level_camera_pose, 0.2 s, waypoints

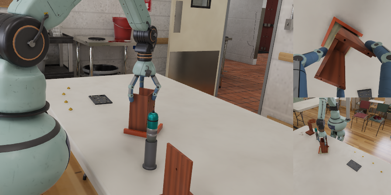R 6 340 1125, 2 100 -1, -94 3 34, 100, tips 0 -43 147, 58 28 148, -60 28 147. Base. Camera 494, 2 29 96, 100 -6 0
R502585531502600499406503534100t500500500i500500500m500500500 B500500500

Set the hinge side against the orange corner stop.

R502585531502600499406502534123t500481500i508507500m493508500
